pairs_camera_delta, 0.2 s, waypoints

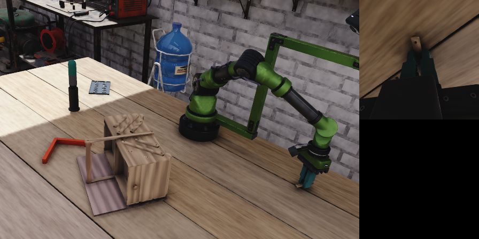R 430 215 1122, -11 87 49, 36 49 -79, 11. Camera 708, 12 -87 -49

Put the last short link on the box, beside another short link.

position x=-92 y=-52 z=-52 rotation rx=-0.7 ry=+6.9 rz=+3.9 grip=-4
